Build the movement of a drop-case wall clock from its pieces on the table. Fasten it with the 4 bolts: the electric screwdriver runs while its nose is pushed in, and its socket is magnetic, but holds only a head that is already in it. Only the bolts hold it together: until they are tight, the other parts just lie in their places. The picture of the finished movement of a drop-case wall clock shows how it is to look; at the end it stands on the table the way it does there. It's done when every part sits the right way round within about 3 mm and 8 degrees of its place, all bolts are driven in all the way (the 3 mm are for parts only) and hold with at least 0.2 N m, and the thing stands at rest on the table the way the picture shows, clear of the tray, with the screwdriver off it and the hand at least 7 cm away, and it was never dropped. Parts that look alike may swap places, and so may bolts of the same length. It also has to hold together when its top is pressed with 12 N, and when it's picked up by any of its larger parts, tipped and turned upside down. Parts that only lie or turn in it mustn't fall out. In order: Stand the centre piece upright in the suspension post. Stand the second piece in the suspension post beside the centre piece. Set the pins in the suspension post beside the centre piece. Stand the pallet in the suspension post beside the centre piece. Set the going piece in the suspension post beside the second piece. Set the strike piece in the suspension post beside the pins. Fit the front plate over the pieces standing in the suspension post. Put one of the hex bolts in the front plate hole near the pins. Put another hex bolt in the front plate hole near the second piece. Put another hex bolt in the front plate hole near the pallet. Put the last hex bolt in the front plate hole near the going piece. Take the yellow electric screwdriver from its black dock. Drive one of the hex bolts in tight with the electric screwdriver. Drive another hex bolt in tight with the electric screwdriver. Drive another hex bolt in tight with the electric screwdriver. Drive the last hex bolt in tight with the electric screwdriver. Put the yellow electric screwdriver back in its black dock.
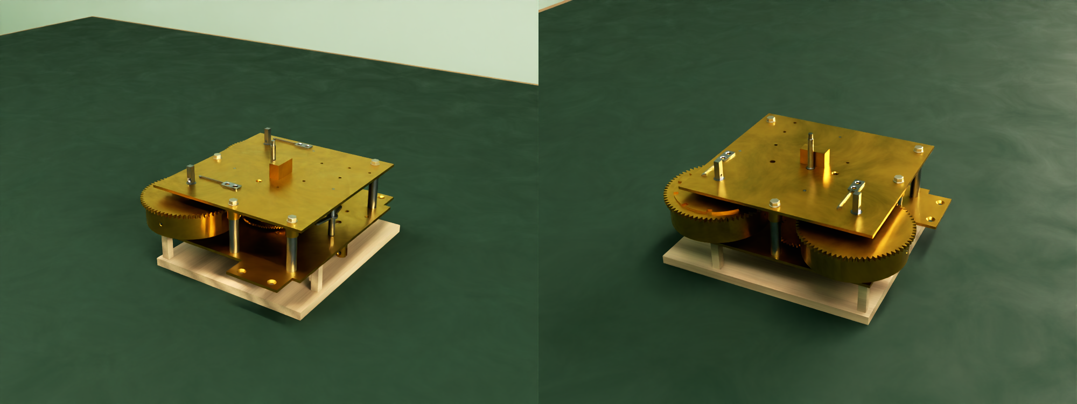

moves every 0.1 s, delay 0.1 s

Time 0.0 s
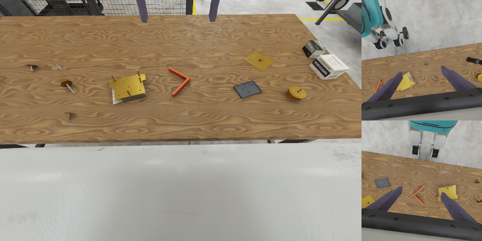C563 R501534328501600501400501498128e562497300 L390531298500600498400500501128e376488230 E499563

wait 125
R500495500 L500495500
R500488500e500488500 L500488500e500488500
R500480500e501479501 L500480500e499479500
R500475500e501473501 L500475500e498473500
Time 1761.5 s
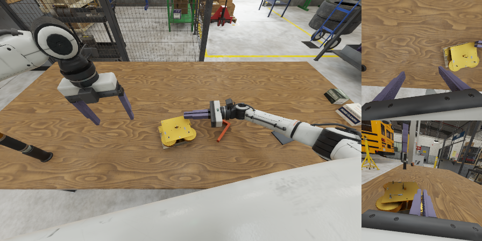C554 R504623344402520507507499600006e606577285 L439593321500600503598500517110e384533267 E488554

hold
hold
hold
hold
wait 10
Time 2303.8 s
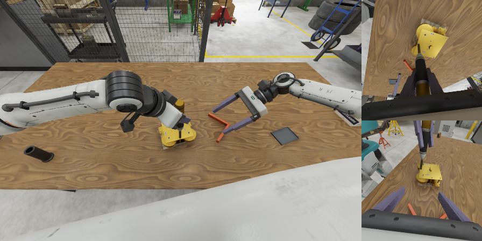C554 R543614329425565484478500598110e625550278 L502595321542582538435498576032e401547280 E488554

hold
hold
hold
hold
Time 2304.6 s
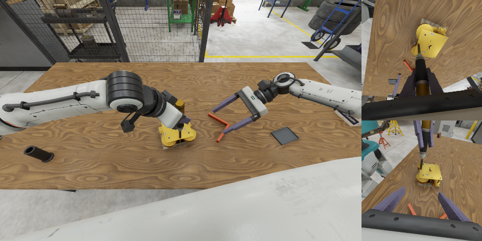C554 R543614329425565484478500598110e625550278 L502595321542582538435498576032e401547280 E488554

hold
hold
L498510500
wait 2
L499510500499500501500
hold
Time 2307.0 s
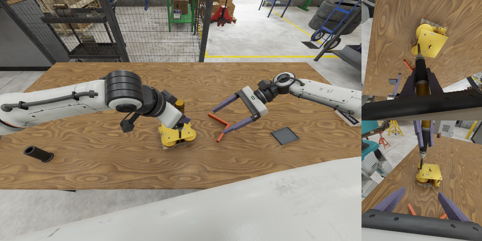C554 R543614329425565483478500598110e625550278 L502594321542582539435498576032e401546280 E488554

L499496499
L500494501
hold
hold
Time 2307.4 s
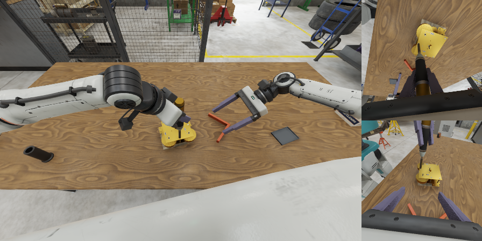C554 R543614329425565483478500598110e625550278 L502593321541583537435498576032e401545280 E488554

hold
hold
hold
hold
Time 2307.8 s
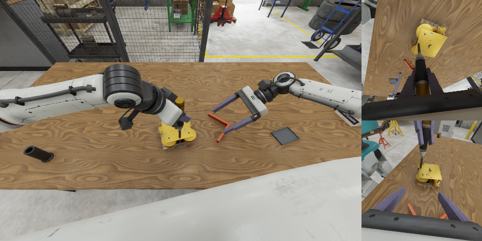C554 R543614329425565484478500598110e625550278 L502593321542583537435498576032e401545280 E488554

hold
hold
hold
hold
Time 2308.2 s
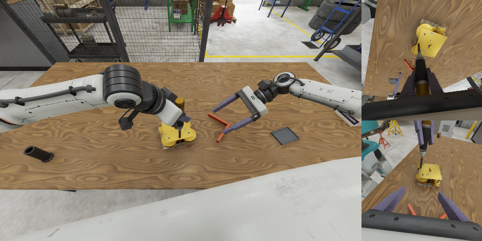C554 R543614329425565484478500598110e625550278 L502593321542583537435498576032e401545280 E488554

hold
hold
hold
hold
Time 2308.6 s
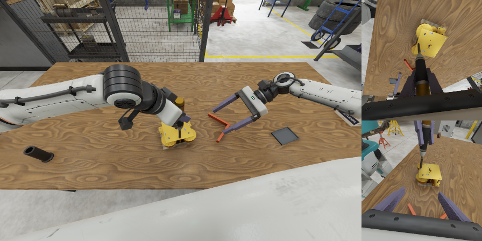C554 R543614329425565483478500598110e625550278 L502593321542583537435498576032e401545280 E488554

hold
hold
hold
hold
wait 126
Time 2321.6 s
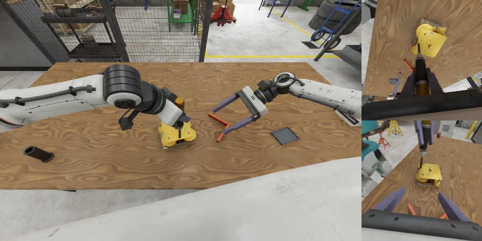C554 R543614329425565483478500598110e625550278 L502593321542583537435498576032e401545280 E488554

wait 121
L499501499
L499503499
L500504500
L500503500
L500504500
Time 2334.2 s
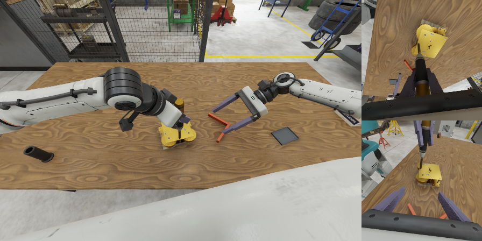C554 R543614329425565484478500598110e625550278 L502594321542583538435498576032e401546280 E488554

L499505500
L499506500
L498507500
L498507500
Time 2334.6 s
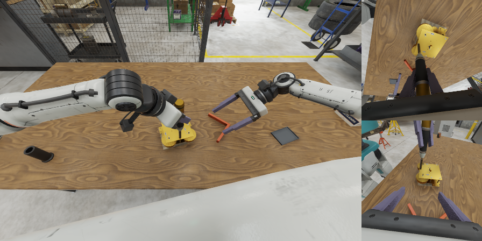C554 R543614329425565484478500598110e625550278 L502595321542582538435499576032e401547280 E488554

L498506500
L499506500
hold
hold
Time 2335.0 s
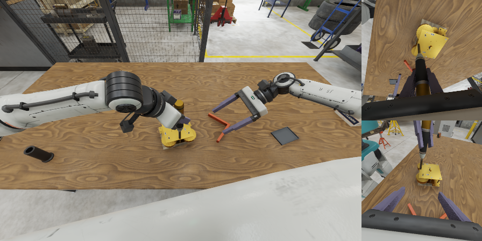C554 R543614329425565484478500598110e625550278 L502595321542582538435498576032e401547280 E488554

hold
L499506500
hold
hold
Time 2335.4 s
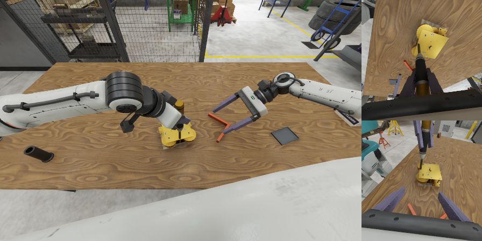C554 R543614329425565484478500598110e625550278 L502596321542582538435498576032e401547280 E488554

hold
hold
hold
hold
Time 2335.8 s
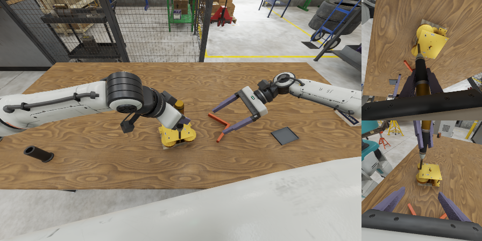C554 R543614329425565484478500598110e625550278 L502596321542583538435498576032e401547280 E488554

L499506500
hold
hold
L500505500
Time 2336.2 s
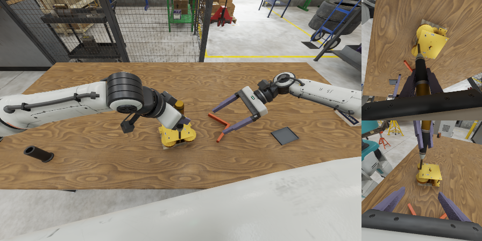C554 R543614329425565484478500598110e625550278 L502596321542583538435498576032e401548280 E488554

hold
L499505500
hold
hold
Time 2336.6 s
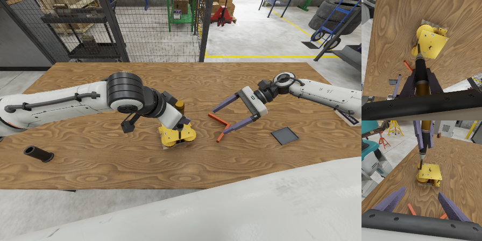C554 R543614329425565484478500598110e625550278 L502596321542583538435498576032e401548280 E488554

L500506500
hold
hold
hold
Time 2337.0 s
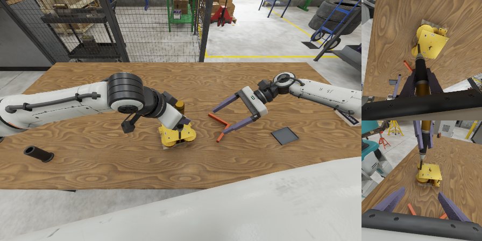C554 R543614329425565484478500598110e625550278 L502596321542583538435498576032e401548280 E488554

hold
hold
hold
hold
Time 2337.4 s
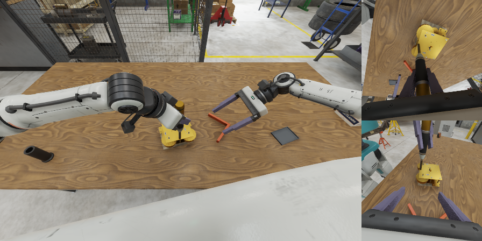C554 R543614329425565484478500598110e625550278 L502596321541583538434498575032e401548280 E488554

hold
hold
hold
hold
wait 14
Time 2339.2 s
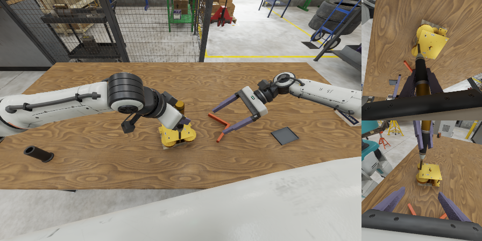C554 R543614329425565484478500598110e625550278 L502596321542583538435498576032e401548280 E488554

hold
hold
hold
hold
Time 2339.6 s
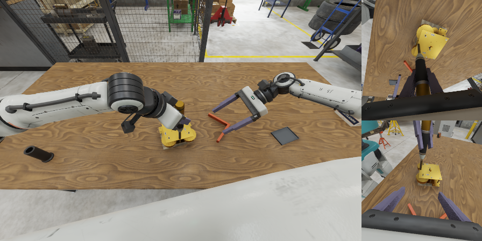C554 R543614329425565484478500598110e625550278 L502596321542583538435498576032e401548280 E488554

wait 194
L499504500
L499502499
L499500499
L499497499
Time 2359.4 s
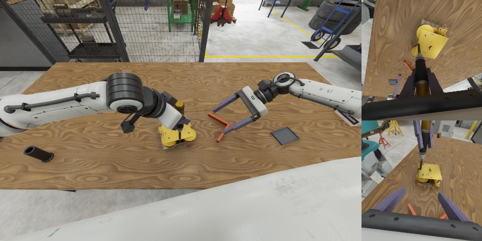C554 R543614329425565484478500598110e625550278 L502596321542582538435498576032e401547280 E488554

L499495500
L499493500
L499490500
L500492501
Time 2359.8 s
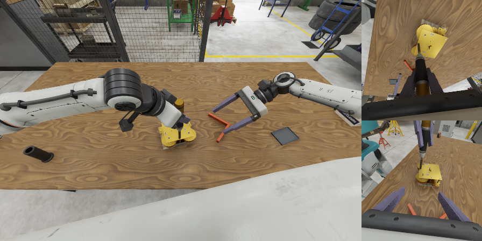C554 R543614329425565483478500598110e625550278 L501593321542583537435498576032e401546280 E488554

L501495503
L503496506
L507495512
L511494520
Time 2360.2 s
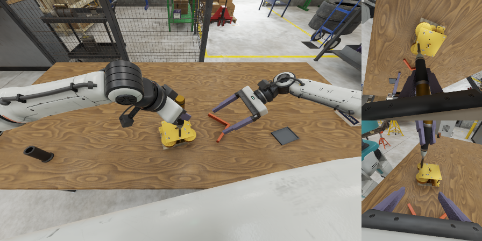C554 R543614329425565484478500598110e625550278 L503591324541583537435498576032e403545281 E488554

L513495525
L513497526
L512499524
L511500521
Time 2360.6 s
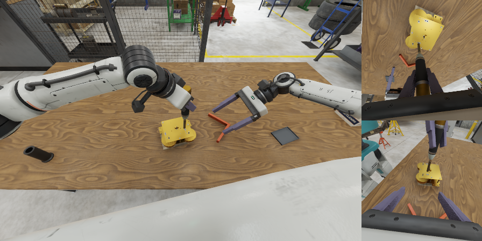C554 R543614329425565484478500598110e625550278 L509591335541583537435499576032e411544285 E488554

L508501514
L505503508
L502503503
L501502500e500498500
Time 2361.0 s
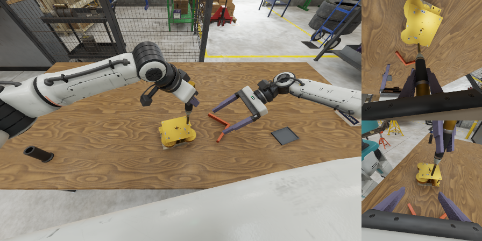C554 R543614329425565484478500598110e625550278 L511592339541583537435498576032e414545287 E488554

L501502499
L500502500
L500504500
L500504500
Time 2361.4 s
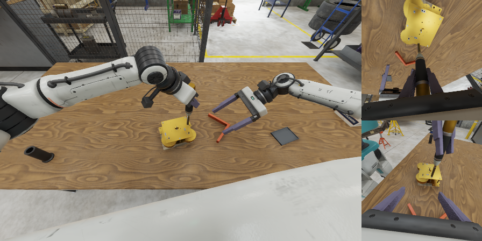C554 R543615329425565483478500598110e625550278 L511594339542583538435498576032e414545287 E488554

L500504499
L499503499
L499505499
L500506499
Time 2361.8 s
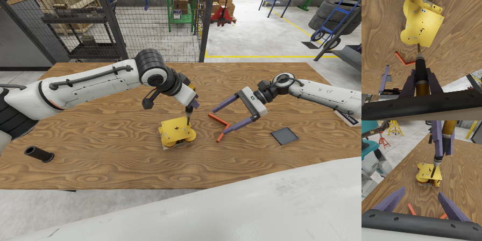C554 R543615329425565484478500598110e625550278 L512595339542582538435498576032e414546286 E488554

L500507499
L499507499
L498507500
hold
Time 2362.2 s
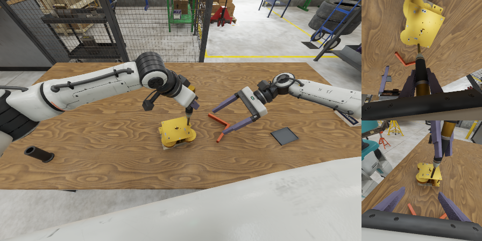C554 R543615329425565484478500598110e625550278 L512596339542582538435498576032e414547286 E488554

L499506500
hold
hold
L500505500
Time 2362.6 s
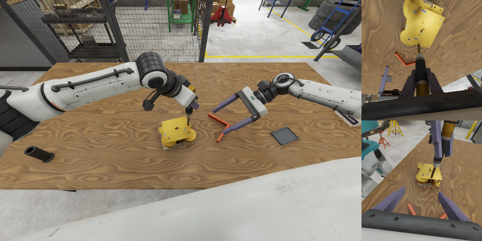C554 R543615329425565484478500598110e625550278 L512596339542582538435498576032e414547286 E488554

hold
L500505500
hold
hold
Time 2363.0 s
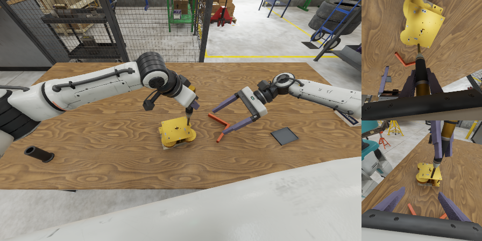C554 R543615329425565484478500598110e625550278 L512596339542583538435498576032e414547287 E488554

L500506500
hold
hold
hold
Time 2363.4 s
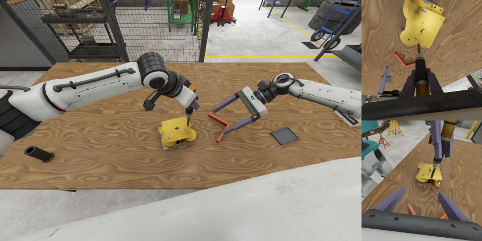C554 R543614329425565484478500598110e625550278 L512596339542583538435498576032e415547287 E488554

hold
hold
hold
hold
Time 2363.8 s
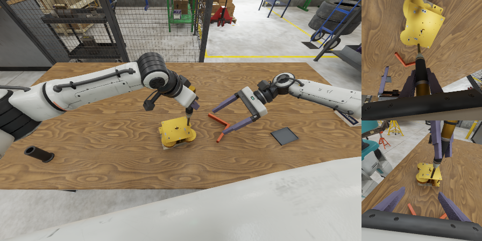C554 R543614329425565484478500598110e625550278 L512596339542583538435498576032e415547287 E488554

L499505500
hold
hold
L499505500
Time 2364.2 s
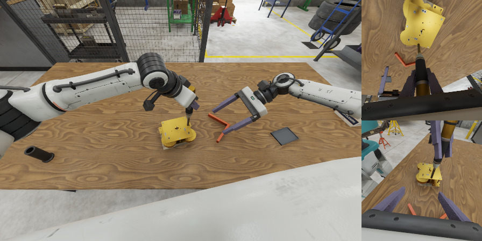C554 R543614329425565484478500598110e625550278 L512597339542583538435498576032e414547287 E488554

hold
L500506500
hold
hold
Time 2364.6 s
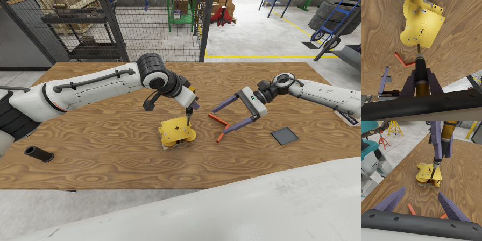C554 R543614329425565484478500598110e625550278 L512597339542583538435498576032e415547287 E488554

hold
hold
hold
hold
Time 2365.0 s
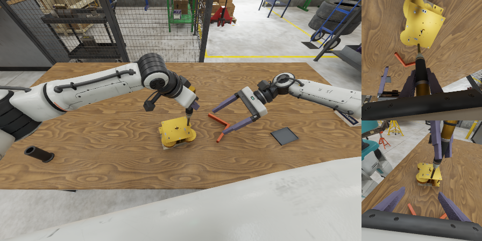C554 R543614329425565484478500598110e625550278 L512597339542583538435498576032e415547287 E488554

hold
hold
hold
hold
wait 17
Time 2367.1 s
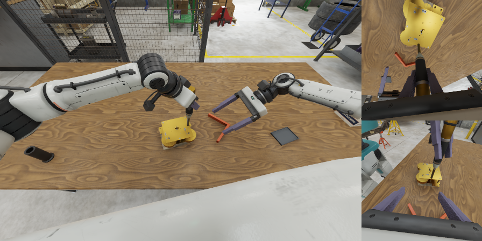C554 R543614329425565484478500598110e625550278 L512597339542583538435498576032e415547287 E488554

hold
hold
hold
hold
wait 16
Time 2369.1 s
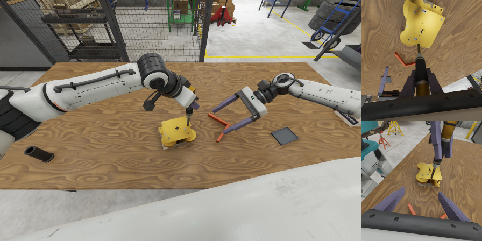C554 R543614329425565484478500598110e625550278 L512597339542583538435498576032e415547287 E488554

hold
hold
hold
hold
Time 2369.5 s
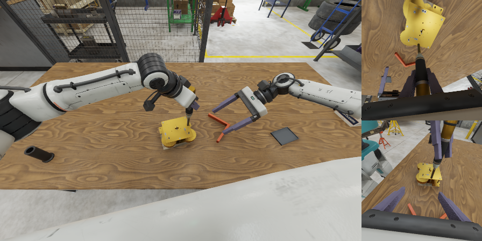C554 R543614329425565484478500598110e625550278 L512597339542583538435498576032e415547287 E488554

hold
hold
hold
hold
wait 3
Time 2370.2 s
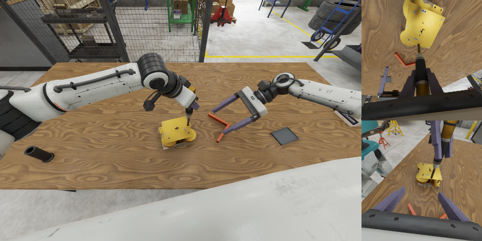C554 R543614329425565484478500598110e625550278 L512597339542583538435498576032e415547287 E488554

hold
hold
hold
hold
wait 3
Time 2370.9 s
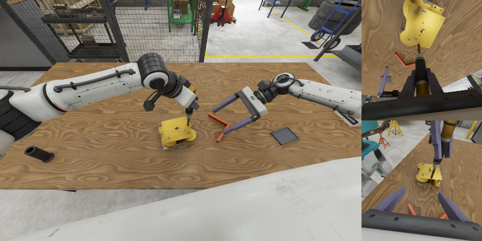C554 R543614329425565484478500598110e625550278 L512597339542583538435498576032e415547287 E488554

hold
hold
hold
hold
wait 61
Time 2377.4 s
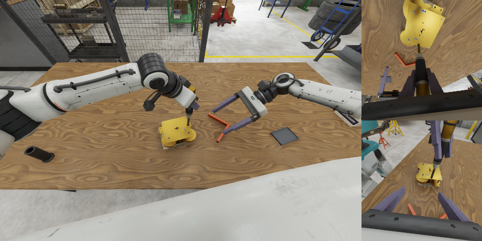C554 R543614329425565484478500598110e625550278 L512597339542583538435498576032e415547287 E488554

hold
hold
hold
hold
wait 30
